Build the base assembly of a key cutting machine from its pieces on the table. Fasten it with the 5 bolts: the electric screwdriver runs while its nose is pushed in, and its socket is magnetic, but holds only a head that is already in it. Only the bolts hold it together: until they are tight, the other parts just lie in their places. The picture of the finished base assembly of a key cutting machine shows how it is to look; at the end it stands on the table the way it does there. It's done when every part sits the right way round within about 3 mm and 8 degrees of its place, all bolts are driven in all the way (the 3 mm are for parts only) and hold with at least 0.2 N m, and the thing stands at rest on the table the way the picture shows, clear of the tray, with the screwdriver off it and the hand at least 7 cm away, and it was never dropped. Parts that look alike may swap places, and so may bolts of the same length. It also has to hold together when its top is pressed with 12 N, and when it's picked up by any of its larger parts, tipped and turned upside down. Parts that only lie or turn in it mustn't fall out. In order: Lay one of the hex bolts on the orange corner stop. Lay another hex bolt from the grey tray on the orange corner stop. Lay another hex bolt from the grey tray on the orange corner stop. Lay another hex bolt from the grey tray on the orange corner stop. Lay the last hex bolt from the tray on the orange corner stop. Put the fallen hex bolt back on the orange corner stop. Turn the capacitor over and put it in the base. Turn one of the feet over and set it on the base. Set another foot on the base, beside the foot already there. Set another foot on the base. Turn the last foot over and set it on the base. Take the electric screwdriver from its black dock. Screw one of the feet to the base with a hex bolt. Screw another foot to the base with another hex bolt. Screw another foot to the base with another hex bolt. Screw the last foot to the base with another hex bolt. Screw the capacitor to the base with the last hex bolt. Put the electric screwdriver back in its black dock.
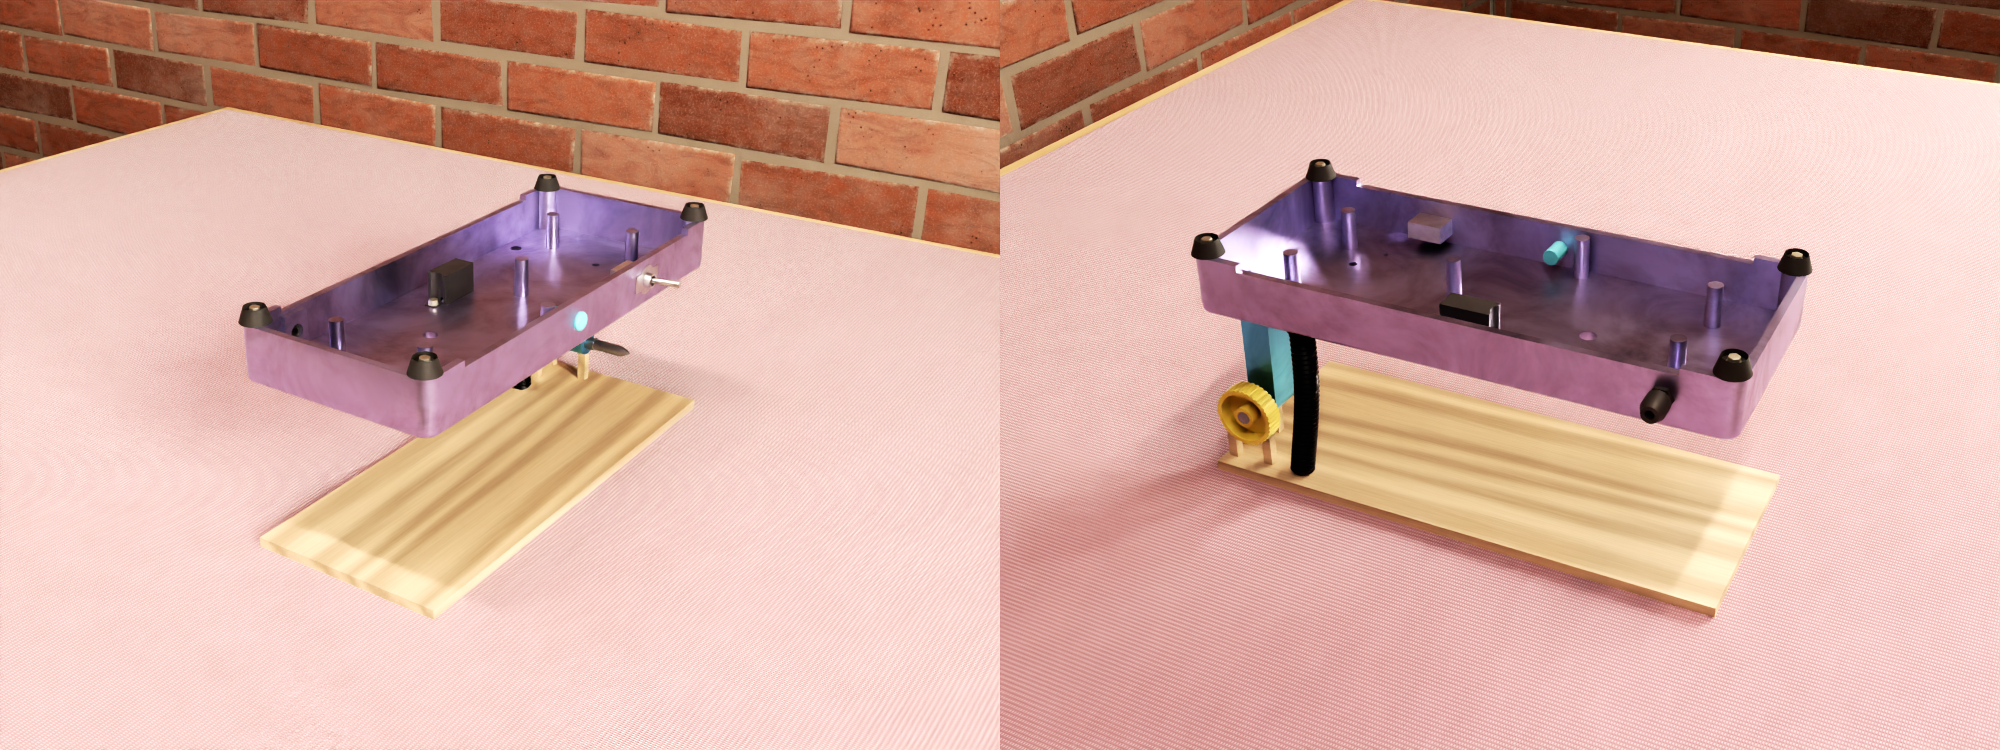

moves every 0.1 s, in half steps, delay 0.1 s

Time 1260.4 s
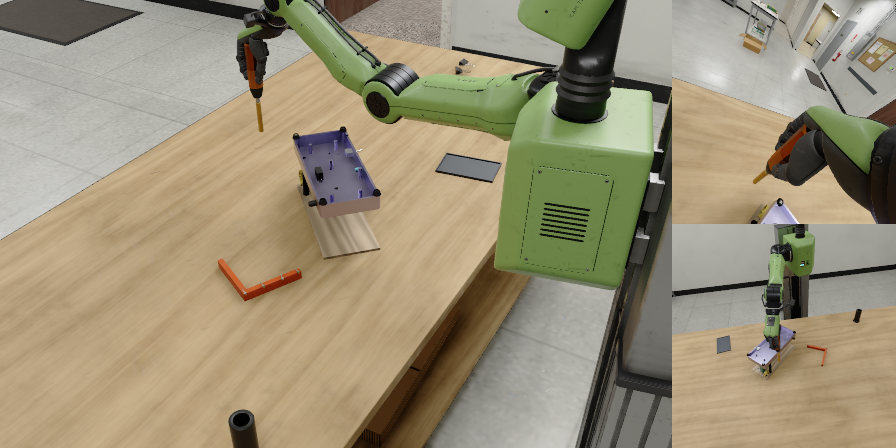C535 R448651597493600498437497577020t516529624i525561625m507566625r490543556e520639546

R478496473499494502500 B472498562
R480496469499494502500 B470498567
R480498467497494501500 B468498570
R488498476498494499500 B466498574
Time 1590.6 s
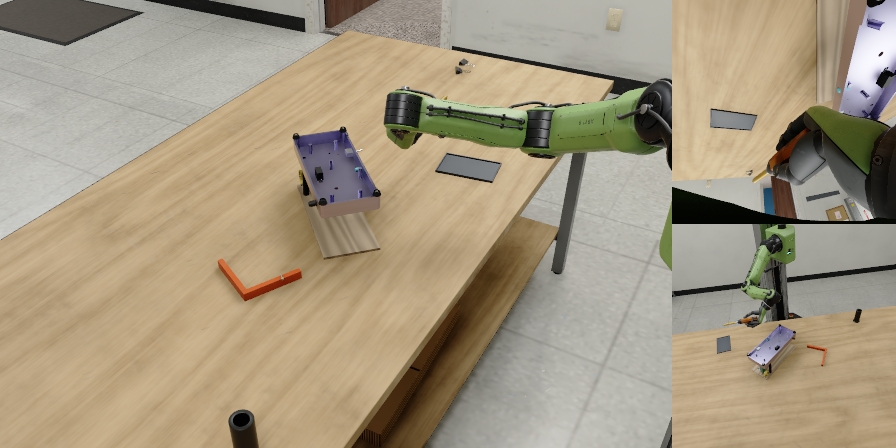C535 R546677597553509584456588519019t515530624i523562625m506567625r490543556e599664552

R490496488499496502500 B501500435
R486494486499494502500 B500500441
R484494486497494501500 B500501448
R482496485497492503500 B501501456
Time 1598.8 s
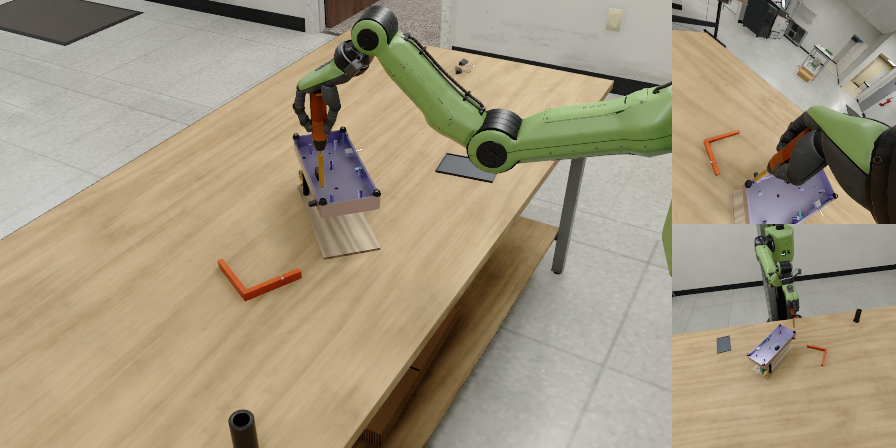C535 R486653543496600500409496542020t514530624i523562624m508566625r490543556e565650518

hold
hold
hold
hold
hold
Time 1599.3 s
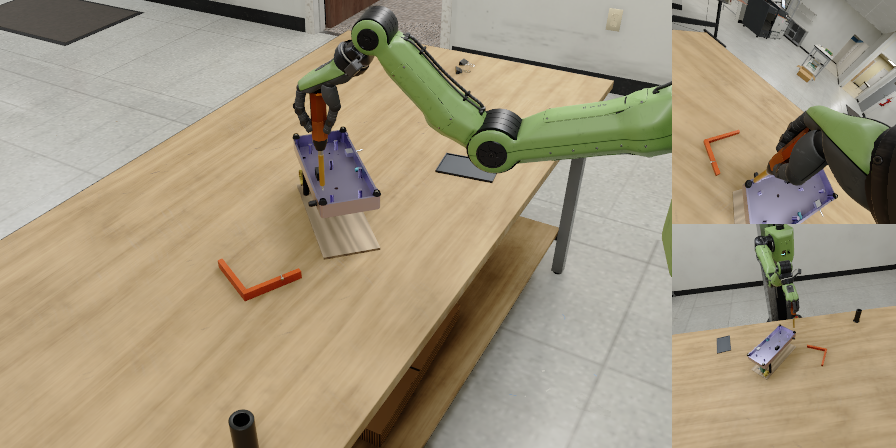C535 R486653543496600500409496542019t514530624i523562625m506566625r490543556e565650518

hold
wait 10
Rt503529488
Rt503528489
R500508500498502499500t503526491i498491497m499484493
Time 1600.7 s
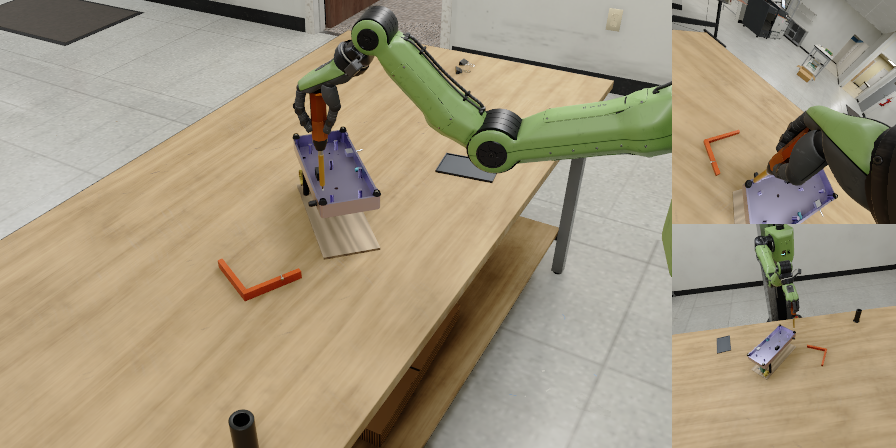C535 R486653543496600500409496542019t515530624i523562625m506566625r490543556e565650518

R498522499496506499500t502524491i499492497
R498526499496504499500t501523492i499493498m500485494
R498518499498502499500t501522493
Rt501521493m500486494
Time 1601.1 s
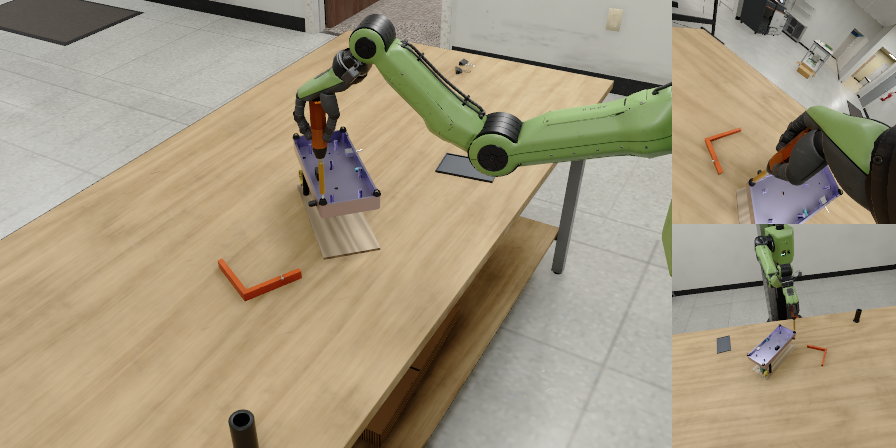C535 R486658543497600498410498544020t515530624i523562625m507566625r490543556e565651518

R501500498
Ri499494498
Rt501521493
hold
hold
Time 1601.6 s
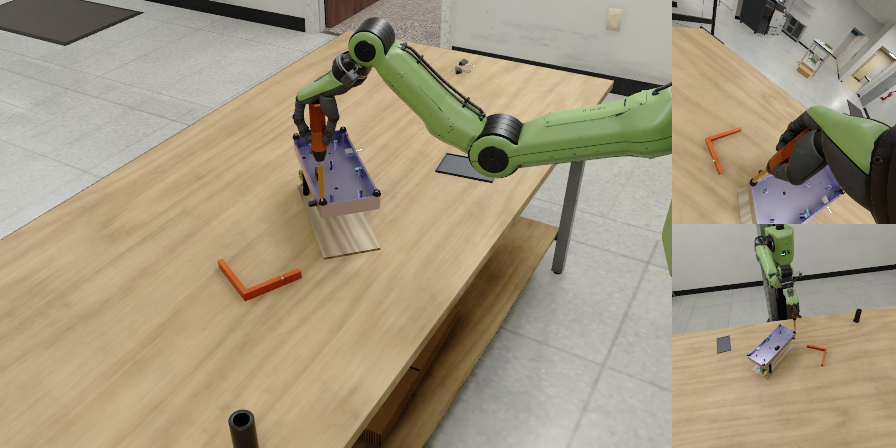C535 R486658543497600498411498545020t515529624i523562625m507566625r490543556e565652518

Rt501520493
hold
hold
hold
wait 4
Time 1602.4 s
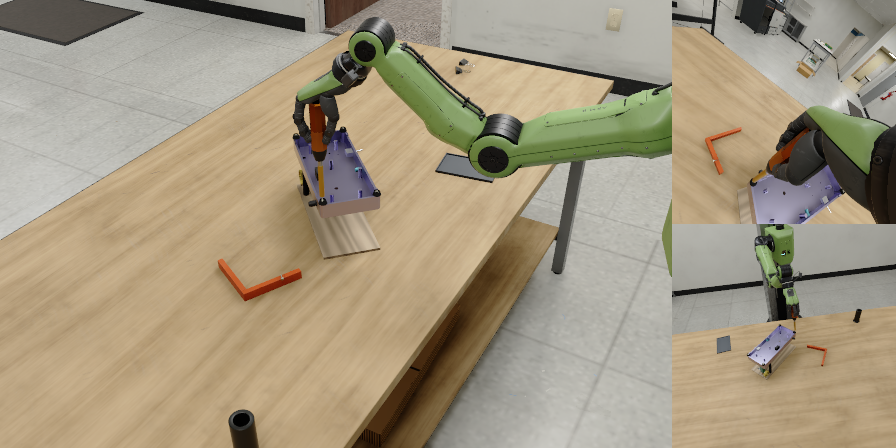C535 R486658543497600498411498545020t515529624i523562625m507566625r490543556e565652518

hold
hold
hold
hold
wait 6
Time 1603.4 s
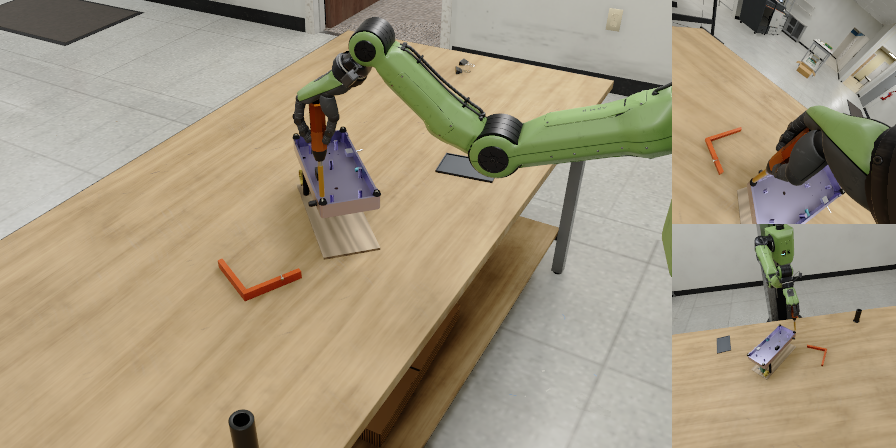C535 R486658543497600498411498545020t515529624i523562625m507566625r490543556e565652518

hold
hold
hold
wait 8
Rt502521493
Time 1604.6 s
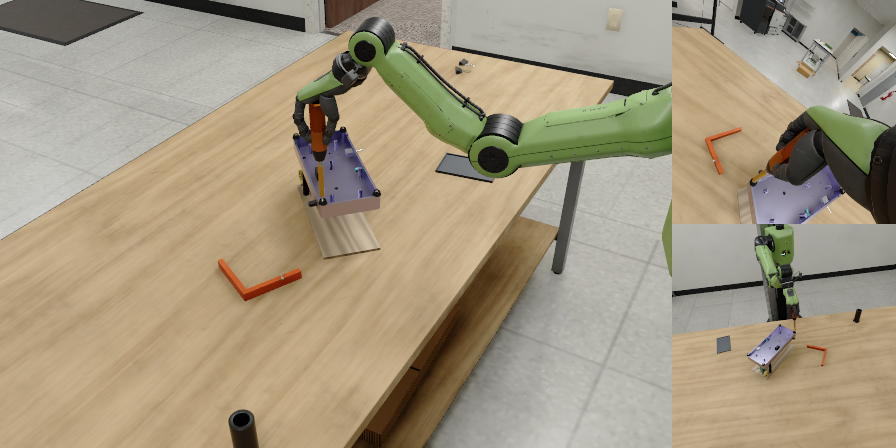C535 R486658543497600498411498545020t515529624i523562625m507566625r490543556e565652518

hold
hold
hold
hold
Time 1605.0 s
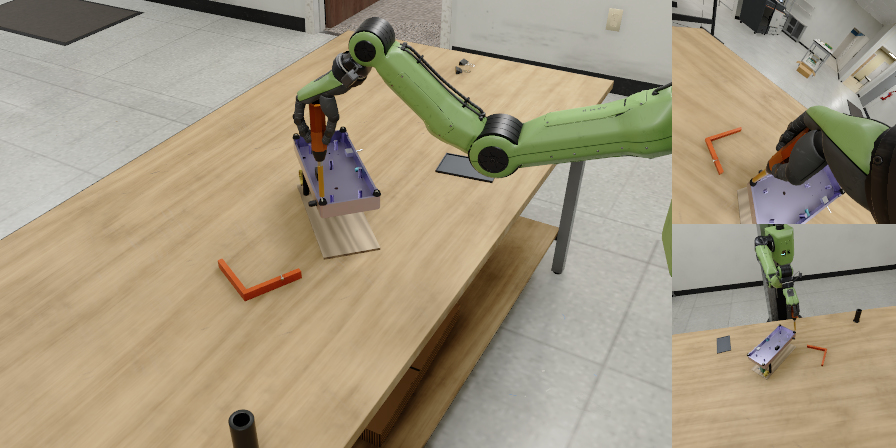C535 R486658543497600498411498545020t516529624i523563625m507566625r490543556e565652518

hold
Rt501521493
Ri499494498
hold
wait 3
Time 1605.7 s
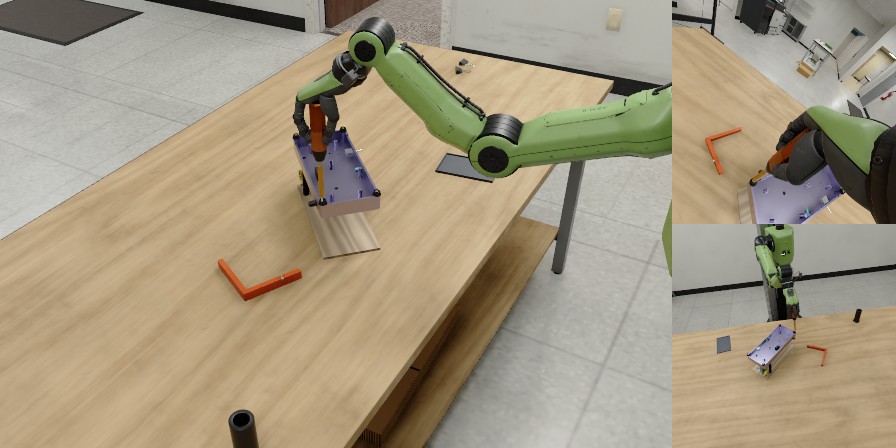C535 R486658543497600498411498545020t516529624i524563625m507566625r490543556e565652518

hold
Rt500521493
hold
hold
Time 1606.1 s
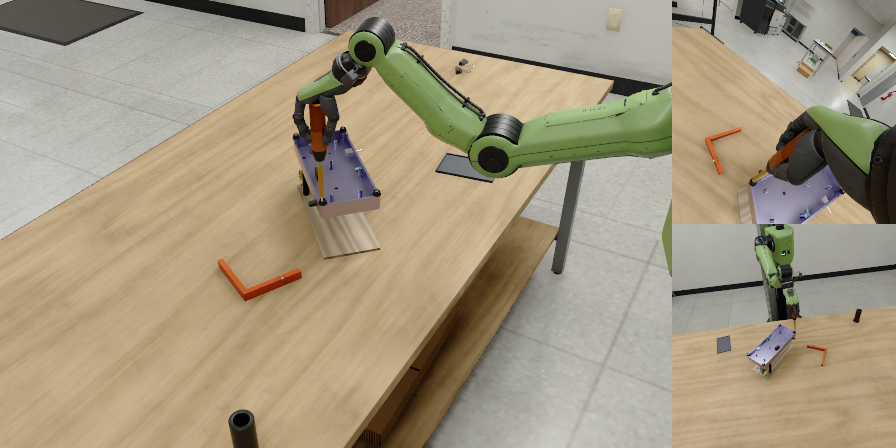C535 R486658543497600498411498545020t516529624i524562625m507566625r490543556e565652518

hold
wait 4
Ri499495499m498487495
hold
hold
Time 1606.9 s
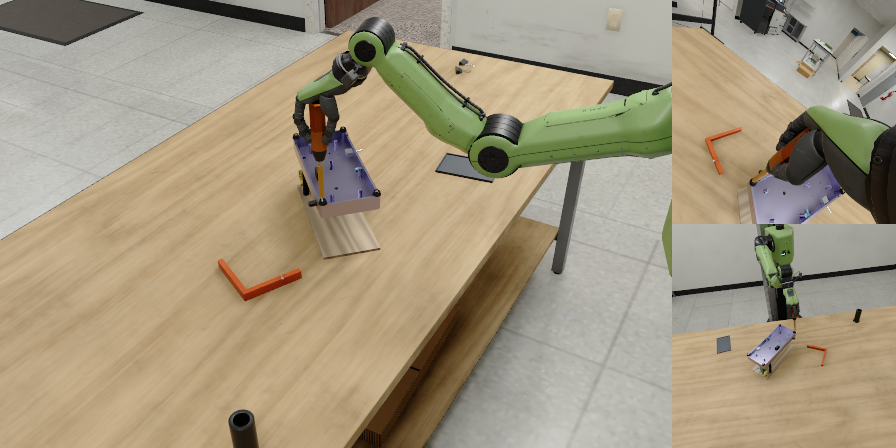C535 R486658543497600498411498545020t516530624i524563625m506566625r490543556e565652518

Ri499494498
Rt500520493m500486494
hold
hold
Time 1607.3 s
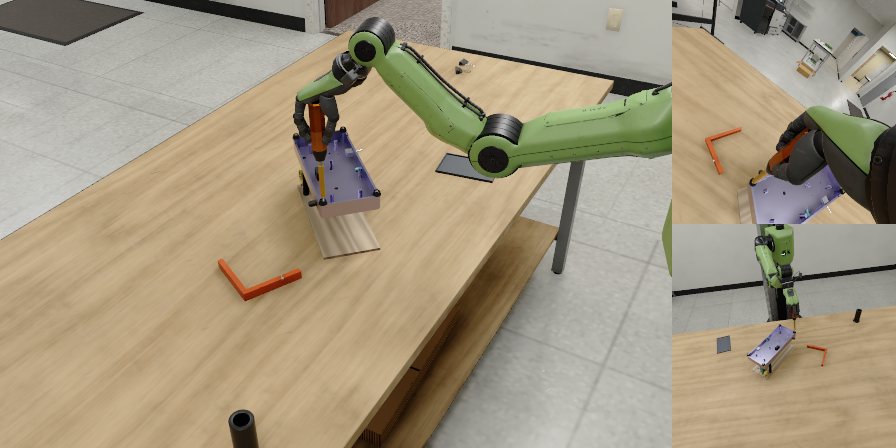C535 R486658543497600498411498545020t516530624i523563625m505567625r490543556e565652518

hold
hold
hold
hold
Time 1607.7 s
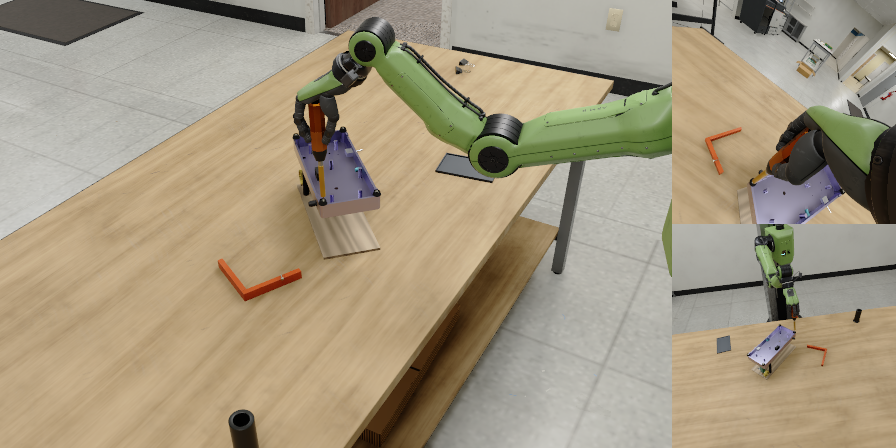C535 R486658543497600498411498545020t516530624i523563625m505567625r490543556e565652518

hold
Rt499520493
hold
hold
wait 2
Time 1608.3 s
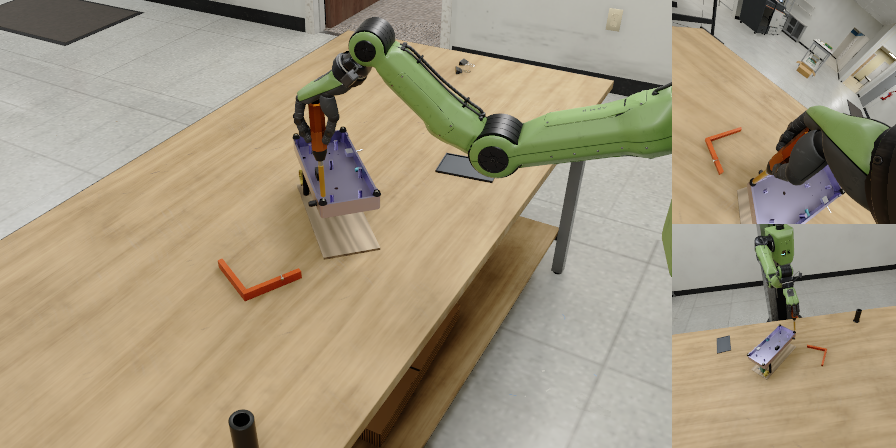C535 R486658543497600498411498545020t515530624i523563625m505567625r490543556e565652518

hold
hold
hold
hold
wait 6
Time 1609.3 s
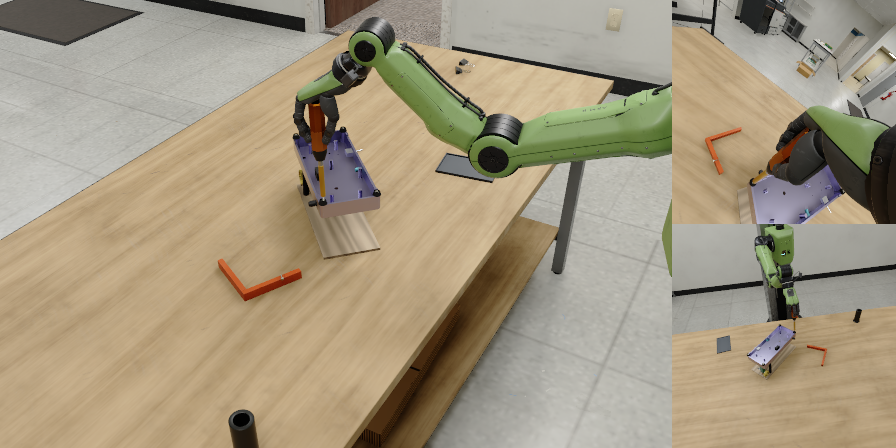C535 R486658543497600498411498545020t515530624i523563625m505567625r490543556e565652518

hold
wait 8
Rt499520493
hold
hold
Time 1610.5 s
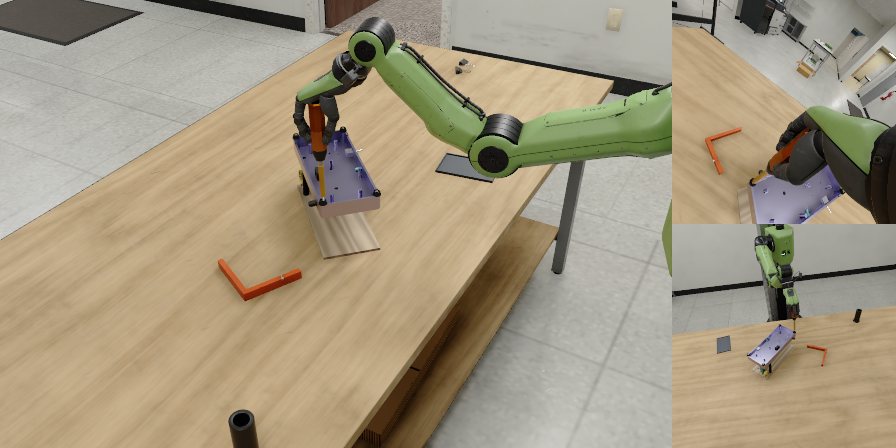C535 R486658543497600498411498545020t515530624i523563625m505567625r490543556e565652518

hold
hold
hold
hold
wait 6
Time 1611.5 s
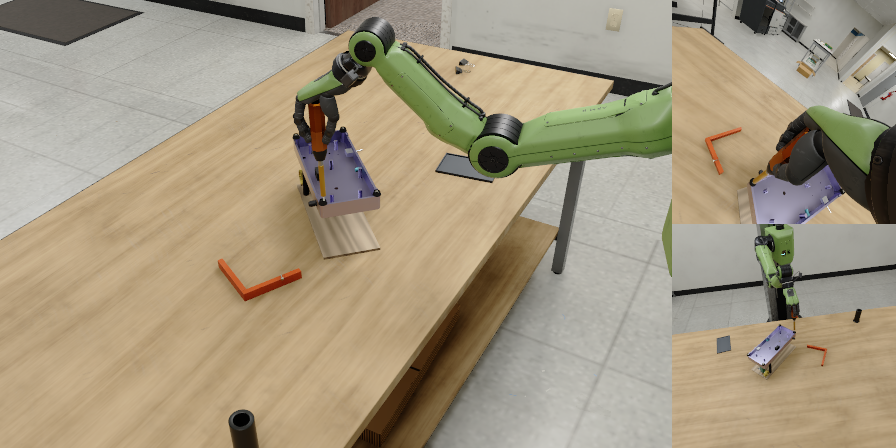C535 R486658543497600498411498545020t515530624i523563625m505567625r490543556e565652518

hold
hold
hold
Ri499494498
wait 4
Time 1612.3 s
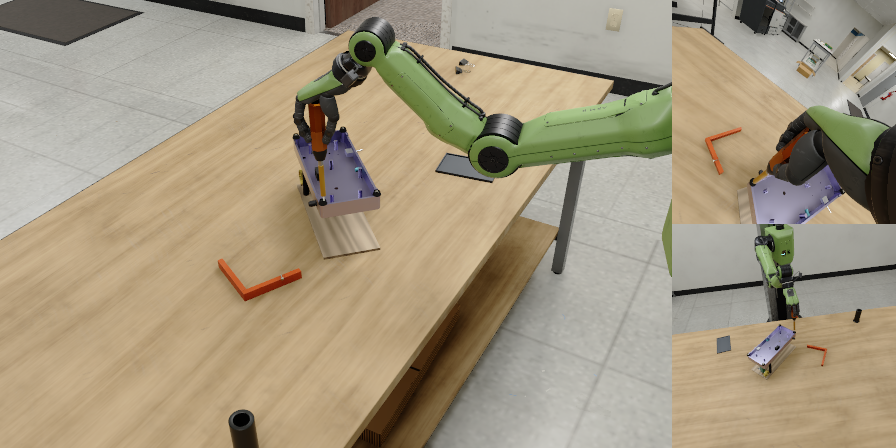C535 R486658543497600498411498545020t514530624i523563625m505567625r490543556e565652518

hold
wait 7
R502496501
R504496501502502505500
R506496500504502508500
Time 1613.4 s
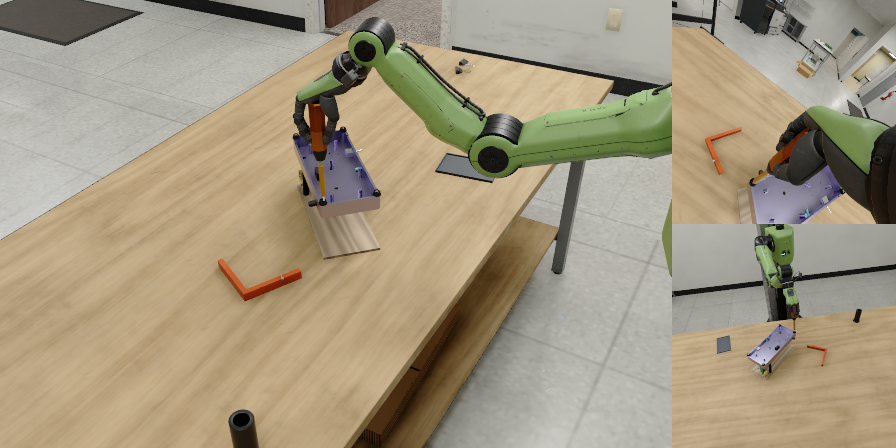C535 R486658543497600498411498545020t514530624i523563625m505567625r490543556e565652518

R504498500500502504500
hold
hold
hold
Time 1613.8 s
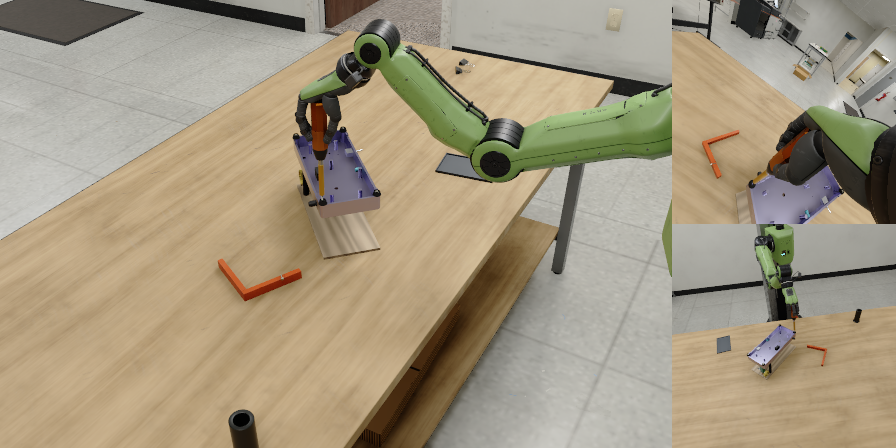C535 R486658543493600498411495546020t514530624i523563625m505567625r490543556e566654518

hold
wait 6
Rt501520493
hold
hold
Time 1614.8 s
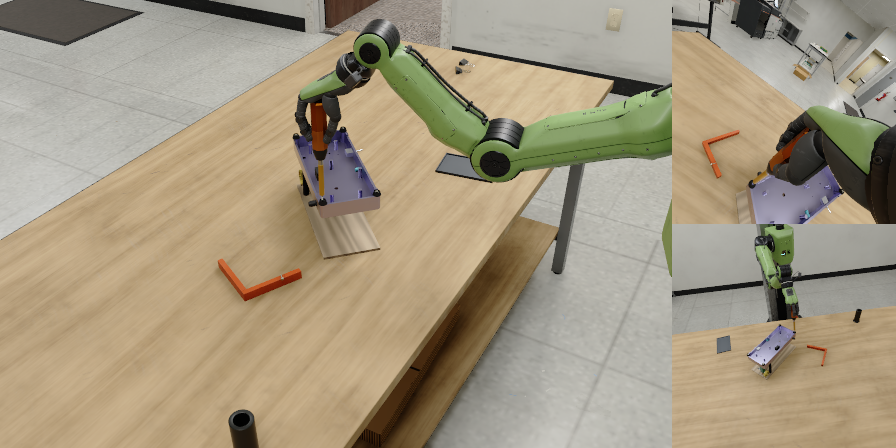C535 R486658543493600498411495546020t515530624i523563625m505567625r490543556e566654518

hold
hold
hold
hold
hold
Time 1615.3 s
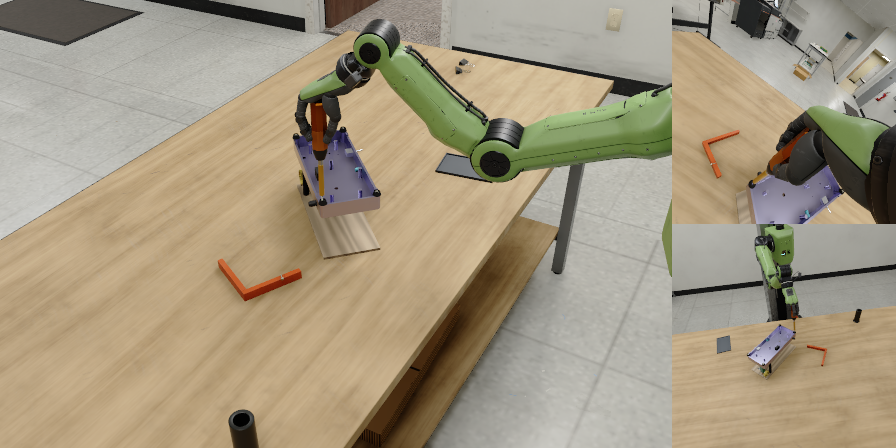C535 R486658543493600498411495546020t515530624i523563625m505567625r490543556e566654518

hold
hold
hold
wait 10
R503500499502500501500
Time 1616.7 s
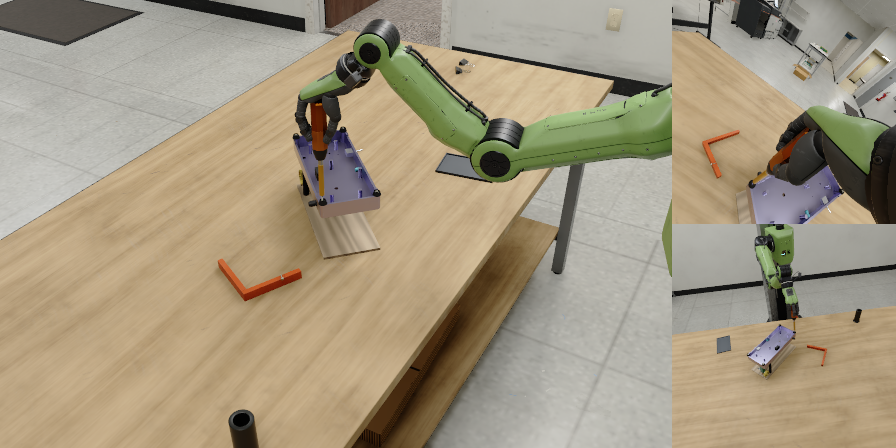C535 R486658543493600498411495546020t515530624i523563625m505567625r490543556e566654518

hold
R502500501m501486494
R502500501
R502504501
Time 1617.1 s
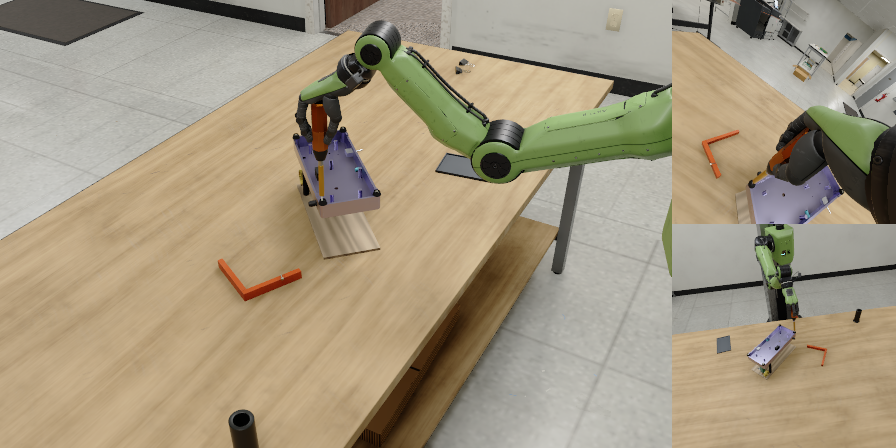C535 R486659543493600499411494546020t515530624i523563625m507567625r490543556e567655518

hold
R501502498
R501504498
R500504500
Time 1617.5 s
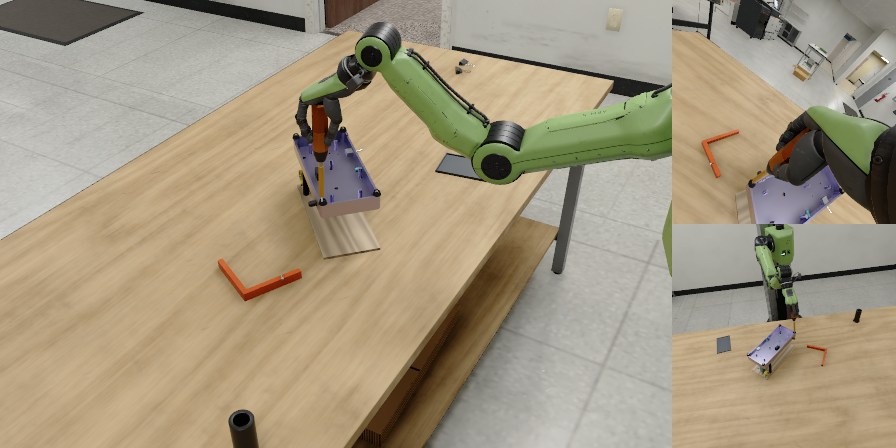C535 R487659543493600499411494546020t515529624i523562625m508567625r490543556e567655518

R500498500500500500500
hold
hold
hold
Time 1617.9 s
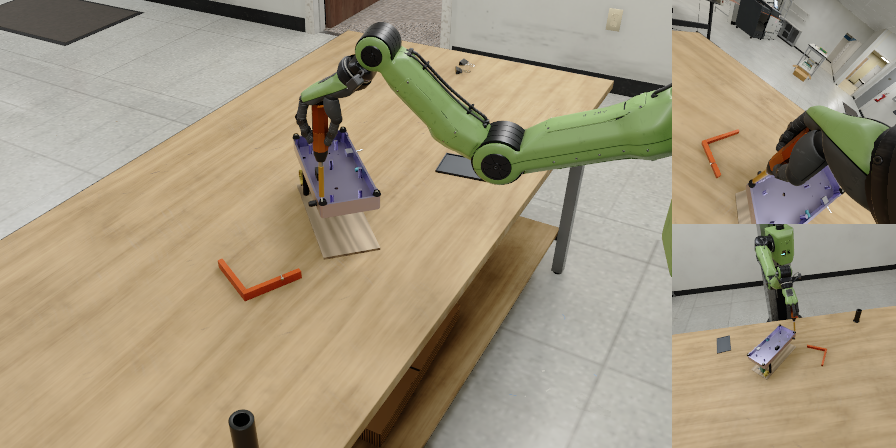C535 R487659543493600499411494546020t515529624i523562625m508567625r490543556e567655518

hold
hold
Rt502521494
hold
Rt502521493
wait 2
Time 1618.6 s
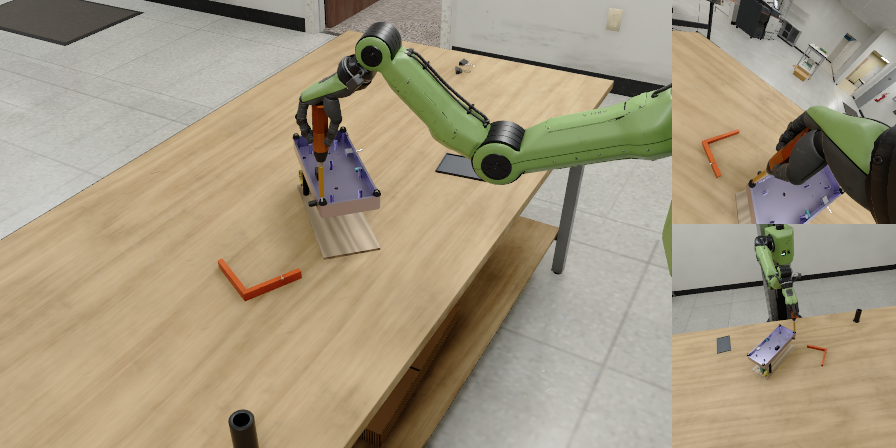C535 R487659543493600499411494546020t515529624i523562625m508566625r490543556e567655518

hold
hold
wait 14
Rt502521493
hold
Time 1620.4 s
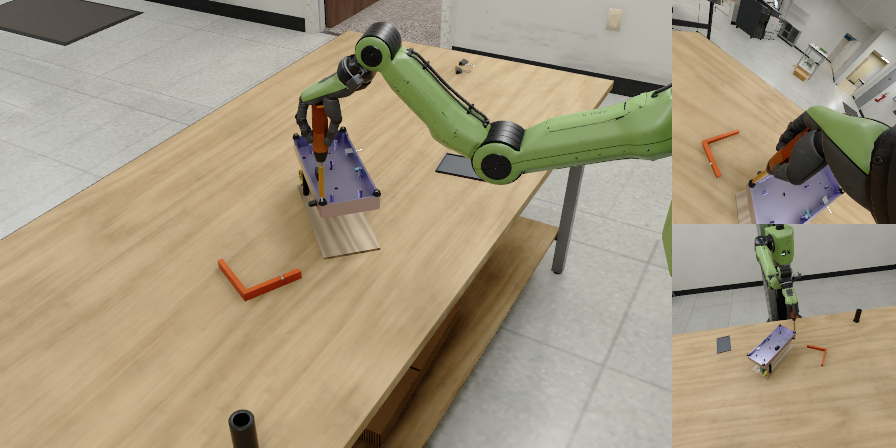C535 R487659543493600499411494546020t515529624i523563625m508566625r490543556e567655518

hold
Rm498487495
hold
Rt501521493
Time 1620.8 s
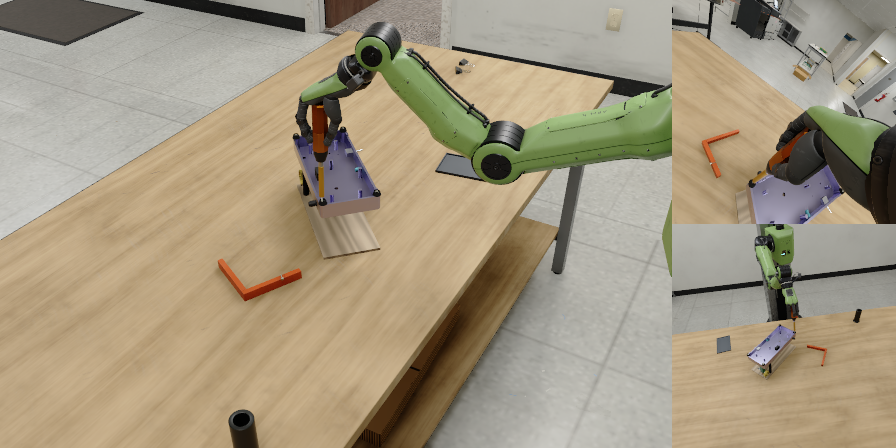C535 R487659543493600499411494546020t516530624i523563625m506566625r490543556e567655518

hold
R500494500501498498500
R500492500
R500492500t500521493
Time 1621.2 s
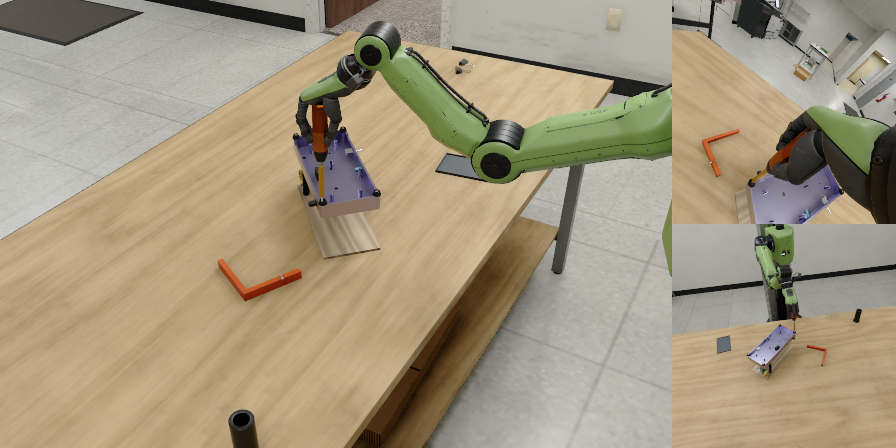C535 R486659543494600499411495545020t516530624i523563625m506566625r490543556e567655518

hold
hold
hold
hold
hold
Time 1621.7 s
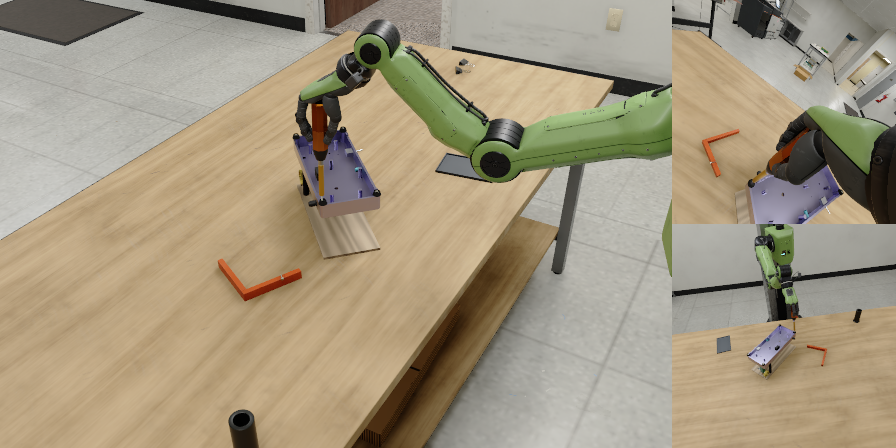C535 R486658543494600499411495545020t516530624i523563625m506566625r490543556e567654518

hold
Rt499521493
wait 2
Rm500486494
hold
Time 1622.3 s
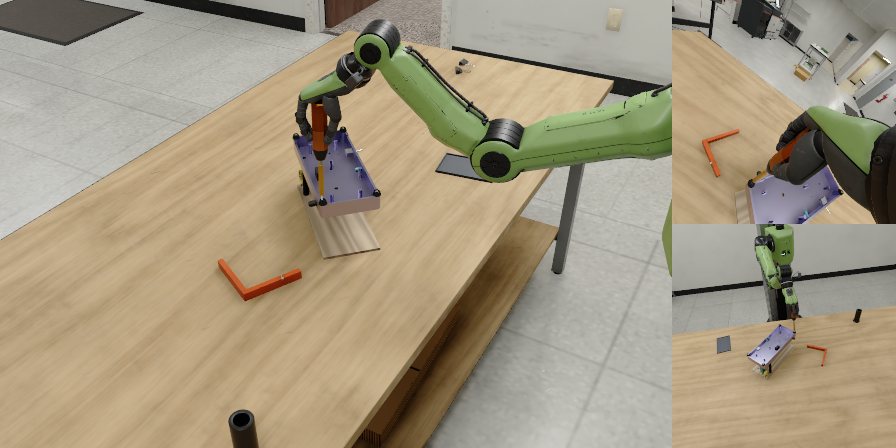C535 R486658544494600499411495545020t515530624i523563625m506566625r490543556e567654518

hold
Ri499495499
hold
hold
